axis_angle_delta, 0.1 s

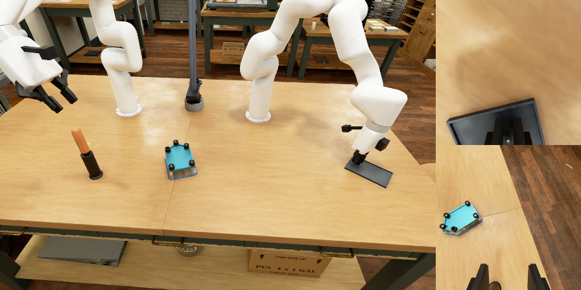R 576 -242 1120, 15 55 -82, 96 -26 0, 40. L 373 699 791, -2 -1 -100, -59 80 0, 11. Camera 1093 190 1427, -76 -5 -64, -7 100 1

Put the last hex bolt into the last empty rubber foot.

left position: 0.0 0.0 -0.2
